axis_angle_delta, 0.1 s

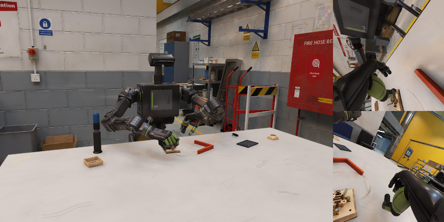R 652 -136 52, 19 46 -86, 66 59 46, 10, tips 17 30 107, 18 65 108, 6 44 74, -10 40 66, -21 39 60. L 477 22 78, 16 -56 -81, 96 29 -1, 44, tips 15 -17 125, 23 -76 125, 6 -76 125, -10 -40 66, -21 -39 60. Base. Camera 1717 -578 468, -92 35 -19, 35 94 1

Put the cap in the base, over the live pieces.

right position: 0.0 0.0 0.0; gripper: 0.9; thumb: 0.0 0.0 0.0; index: 0.0 0.0 0.0; middle: 0.0 0.0 0.0; ring: 0.0 0.0 0.0; little: 0.0 0.0 0.0
left position: -0.1 0.1 0.0; rotation: -0.24 -0.43 -0.87 1.6; gripper: 4.4; thumb: 0.0 0.0 0.0; index: 0.0 0.1 0.0; middle: 0.0 0.0 0.0; ring: 0.0 0.0 0.0; little: 0.0 0.0 0.0
base: 0.0 0.0 0.0
